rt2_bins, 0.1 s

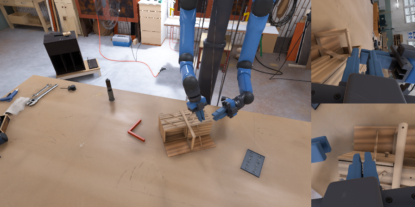R 637 -16 191, 14 40 -91, 65 -72 -22, 7. L 620 56 209, 67 -71 -21, -14 -40 90, 17. Base. Camera 1398 -58 948, -72 -21 -67, -27 96 -1

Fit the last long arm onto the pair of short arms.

0 128 128 128 128 128 128 232 128 128 128 128 128 128 208 128 119 128
